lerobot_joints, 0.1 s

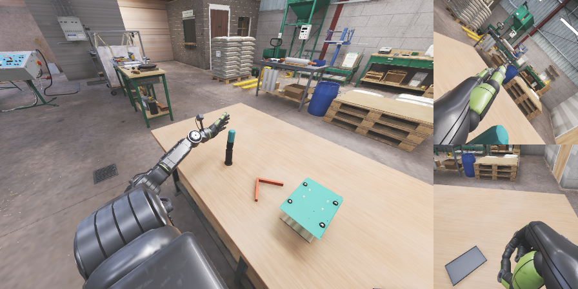R joints -16 75 33 106 96 -63 30, 440 -403 1026, 10 57 -82, 98 -18 0, 0, tips 18 40 106, 20 50 107, 7 44 67, -10 42 59, -22 41 54. L joints 4 49 17 79 104 -24 29, 562 541 995, 80 -60 -7, -60 -80 -1, 30, tips 56 -104 74, 27 -143 97, 4 -153 102, -18 -145 97, -40 -123 85. Torso joints 399. Base. Head 52 37. Camera 75 68 1383, 50 63 -60, 78 -62 0
{"right_j1.pos": -15.9, "right_j2.pos": 75.1, "right_j3.pos": 32.6, "right_j4.pos": 106.4, "right_j5.pos": 95.8, "right_j6.pos": -62.5, "right_j7.pos": 29.8, "right_grip.pos": 0, "right_thumb_x.pos": 17.5, "right_thumb_y.pos": 39.5, "right_thumb_z.pos": 105.9, "right_index_x.pos": 19.7, "right_index_y.pos": 50.0, "right_index_z.pos": 107.0, "right_middle_x.pos": 6.9, "right_middle_y.pos": 44.1, "right_middle_z.pos": 66.8, "right_ring_x.pos": -9.7, "right_ring_y.pos": 41.7, "right_ring_z.pos": 59.1, "right_little_x.pos": -21.6, "right_little_y.pos": 41.0, "right_little_z.pos": 53.6, "left_j1.pos": 4.4, "left_j2.pos": 49.2, "left_j3.pos": 17.3, "left_j4.pos": 79.0, "left_j5.pos": 103.7, "left_j6.pos": -23.7, "left_j7.pos": 29.5, "left_grip.pos": 31, "left_thumb_x.pos": 55.9, "left_thumb_y.pos": -103.6, "left_thumb_z.pos": 74.0, "left_index_x.pos": 26.8, "left_index_y.pos": -143.2, "left_index_z.pos": 96.9, "left_middle_x.pos": 4.0, "left_middle_y.pos": -153.2, "left_middle_z.pos": 101.9, "left_ring_x.pos": -17.6, "left_ring_y.pos": -145.0, "left_ring_z.pos": 97.5, "left_little_x.pos": -39.9, "left_little_y.pos": -122.8, "left_little_z.pos": 85.3, "t1.pos": 399.5, "forward.pos": 0.0, "left.pos": 0.0, "turn_left.pos": 0.0, "pan.pos": 51.6, "tilt.pos": 36.8}

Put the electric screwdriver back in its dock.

{"right_j1.pos": -15.9, "right_j2.pos": 75.1, "right_j3.pos": 32.6, "right_j4.pos": 106.4, "right_j5.pos": 95.8, "right_j6.pos": -62.5, "right_j7.pos": 29.8, "right_grip.pos": 0, "right_thumb_x.pos": 17.6, "right_thumb_y.pos": 40.5, "right_thumb_z.pos": 104.9, "right_index_x.pos": 20.1, "right_index_y.pos": 48.9, "right_index_z.pos": 106.2, "right_middle_x.pos": 6.9, "right_middle_y.pos": 44.1, "right_middle_z.pos": 66.5, "right_ring_x.pos": -9.7, "right_ring_y.pos": 41.7, "right_ring_z.pos": 59.1, "right_little_x.pos": -21.2, "right_little_y.pos": 40.9, "right_little_z.pos": 53.0, "left_j1.pos": 4.2, "left_j2.pos": 50.8, "left_j3.pos": 20.7, "left_j4.pos": 77.2, "left_j5.pos": 105.8, "left_j6.pos": -27.4, "left_j7.pos": 28.1, "left_grip.pos": 31, "left_thumb_x.pos": 56.0, "left_thumb_y.pos": -103.6, "left_thumb_z.pos": 73.9, "left_index_x.pos": 26.6, "left_index_y.pos": -142.7, "left_index_z.pos": 97.0, "left_middle_x.pos": 4.1, "left_middle_y.pos": -152.9, "left_middle_z.pos": 102.6, "left_ring_x.pos": -18.1, "left_ring_y.pos": -144.6, "left_ring_z.pos": 98.1, "left_little_x.pos": -40.0, "left_little_y.pos": -122.7, "left_little_z.pos": 85.4, "t1.pos": 399.5, "forward.pos": 0.0, "left.pos": 0.1, "turn_left.pos": 0.0, "pan.pos": 51.6, "tilt.pos": 36.8}
